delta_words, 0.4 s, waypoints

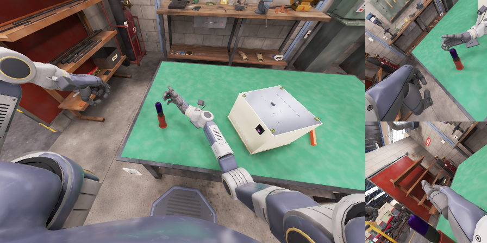R -102 452 447, -99 -7 -12, -12 -10 99, 0, tips 64 95 80, 23 80 105, 5 84 111, -13 78 106, -32 68 91. L -314 347 346, 0 100 0, -39 0 -92, 6, tips 17 -32 107, 18 -62 108, 7 -44 74, -10 -40 66, -21 -39 59. Base. Camera 1380, 0 82 58, 100 0 0

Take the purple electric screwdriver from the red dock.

R left 54 up 2 near 44 tipaway 0t500500499i499499500m500500500r500499500l499500500 L open 1t500500500i500500500m500500500r500500500l500500500 B500500500
